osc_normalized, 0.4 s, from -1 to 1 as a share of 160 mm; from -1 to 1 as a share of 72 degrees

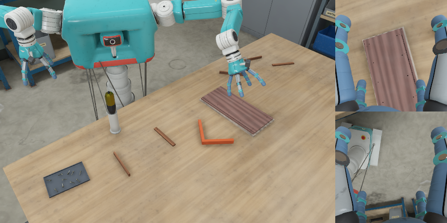R 393 -291 266, 0 0 -100, -55 -83 0, 126, tips 0 -73 123, 72 0 123, 0 72 123, -72 0 123. L 548 513 177, 54 30 -79, 74 -61 28, 126, tips 0 73 123, 73 0 123, 0 -73 123, -73 0 123. Base. Camera 1390 16 903, -72 15 -68, 20 98 0

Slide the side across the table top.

[0.000, 0.000, 0.000, 0.000, 0.000, 0.000, -1.00, 0.000, 0.000, 0.000, 0.000, 0.000, 0.000, 0.000, 0.000, 0.000, 0.000, 0.000, 0.000, 0.240, 0.307, -0.154, -0.053, -0.175, 0.141, -1.00, 0.000, 0.000, 0.000, 0.000, 0.000, 0.000, 0.000, 0.000, 0.000, 0.000, 0.000, 0.000, 0.000, 0.000, 0.000]
